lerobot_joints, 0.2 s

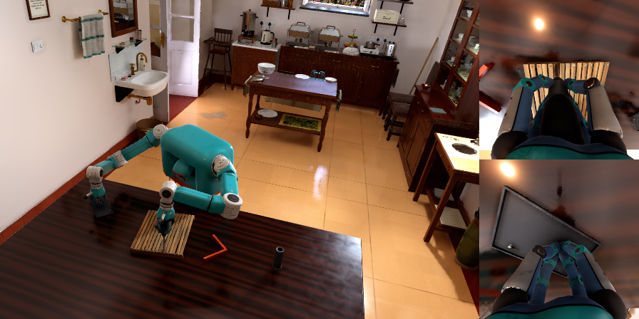R joints 54 33 -33 84 55 -108 159, 530 -226 776, 0 1 -100, -46 -89 -1, 0, tips 0 -6 124, 6 0 124, 0 5 123, -5 0 124. L joints 68 69 -46 107 -94 98 44, 481 315 918, 14 0 -99, 98 -11 13, 22, tips 0 18 122, 20 0 122, 0 -17 122, -15 0 122. Torso joints 340. Base. Camera 1261 1415 2069, -66 -57 -49, -69 72 8
{"right_j1.pos": 54.3, "right_j2.pos": 33.0, "right_j3.pos": -32.8, "right_j4.pos": 84.1, "right_j5.pos": 55.0, "right_j6.pos": -108.3, "right_j7.pos": 158.9, "right_grip.pos": 0, "right_thumb_x.pos": 0.0, "right_thumb_y.pos": -5.6, "right_thumb_z.pos": 124.4, "right_index_x.pos": 6.5, "right_index_y.pos": 0.0, "right_index_z.pos": 124.1, "right_middle_x.pos": 0.0, "right_middle_y.pos": 5.3, "right_middle_z.pos": 123.5, "right_ring_x.pos": -5.5, "right_ring_y.pos": 0.0, "right_ring_z.pos": 123.8, "left_j1.pos": 68.0, "left_j2.pos": 69.1, "left_j3.pos": -46.1, "left_j4.pos": 107.1, "left_j5.pos": -93.9, "left_j6.pos": 98.0, "left_j7.pos": 44.4, "left_grip.pos": 18, "left_thumb_x.pos": 0.0, "left_thumb_y.pos": 18.3, "left_thumb_z.pos": 122.3, "left_index_x.pos": 19.5, "left_index_y.pos": 0.0, "left_index_z.pos": 122.0, "left_middle_x.pos": 0.0, "left_middle_y.pos": -17.3, "left_middle_z.pos": 122.0, "left_ring_x.pos": -15.3, "left_ring_y.pos": 0.0, "left_ring_z.pos": 121.9, "t1.pos": 340.0, "forward.pos": 0.0, "left.pos": 0.0, "turn_left.pos": 0.0}

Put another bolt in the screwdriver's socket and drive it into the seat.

{"right_j1.pos": 54.3, "right_j2.pos": 33.0, "right_j3.pos": -32.9, "right_j4.pos": 83.8, "right_j5.pos": 55.0, "right_j6.pos": -108.2, "right_j7.pos": 158.7, "right_grip.pos": 0, "right_thumb_x.pos": 0.0, "right_thumb_y.pos": 9.3, "right_thumb_z.pos": 115.8, "right_index_x.pos": -12.5, "right_index_y.pos": 0.0, "right_index_z.pos": 112.1, "right_middle_x.pos": 0.0, "right_middle_y.pos": -12.4, "right_middle_z.pos": 112.4, "right_ring_x.pos": 13.0, "right_ring_y.pos": 0.0, "right_ring_z.pos": 111.7, "left_j1.pos": 67.9, "left_j2.pos": 69.1, "left_j3.pos": -46.2, "left_j4.pos": 107.2, "left_j5.pos": -94.5, "left_j6.pos": 97.8, "left_j7.pos": 44.4, "left_grip.pos": 6, "left_thumb_x.pos": 0.0, "left_thumb_y.pos": -1.8, "left_thumb_z.pos": 111.1, "left_index_x.pos": -11.5, "left_index_y.pos": -5.0, "left_index_z.pos": 101.0, "left_middle_x.pos": 0.0, "left_middle_y.pos": 15.7, "left_middle_z.pos": 97.0, "left_ring_x.pos": 14.7, "left_ring_y.pos": -5.0, "left_ring_z.pos": 99.9, "t1.pos": 339.8, "forward.pos": -0.1, "left.pos": 0.0, "turn_left.pos": 0.0}
